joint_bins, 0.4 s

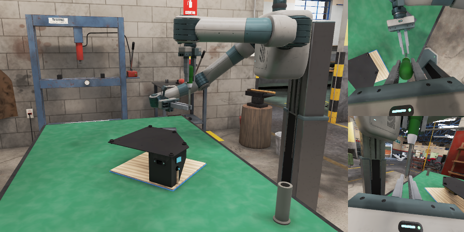R joints 45 28 -62 64 139 -103 76, 473 -88 182, -71 71 -2, 71 71 0, 16. L joints 91 6 -85 108 92 -95 57, 465 -82 333, 0 0 -100, -71 -70 0, 36. Torso joints 798. Base. Camera 579 1355 486, -2 -97 -24, -100 2 0

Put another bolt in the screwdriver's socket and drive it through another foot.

136 125 127 109 115 117 109 33 132 132 132 129 134 125 125 52 128 128 128 128
